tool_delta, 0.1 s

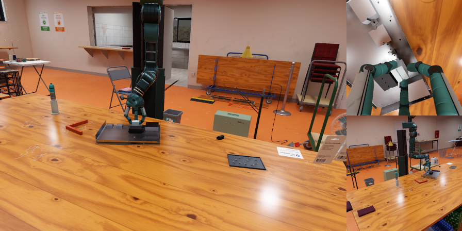R -188 442 1121, -2 100 4, 81 -1 58, 30, tips 0 -27 152, 14 8 148, -23 13 151. Base. Camera 494, 2 34 94, 100 -5 0

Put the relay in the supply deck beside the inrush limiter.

R500500503500500500485t499508497i501500500m513498496 B500500500
